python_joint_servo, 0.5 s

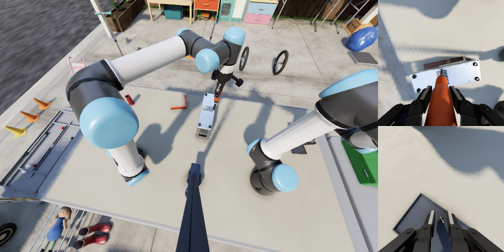R joints -57 13 122 109 93 -7, 356 -652 45, -29 33 -90, 75 66 0, 22. L joints 40 13 78 92 90 -65, 428 -63 328, 0 -1 -100, -97 26 -1, 42. Camera -95 12 846, 48 9 -87, 18 -98 0
right.servo_j([-0.990, 0.220, 2.128, 1.898, 1.628, -0.128])
right.gripper.move(0.022)
left.servo_j([0.694, 0.228, 1.370, 1.614, 1.566, -1.140])
left.gripper.move(0.042)

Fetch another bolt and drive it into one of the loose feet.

left.servo_j([0.676, 0.231, 1.308, 1.555, 1.562, -1.158])
left.gripper.move(0.033)
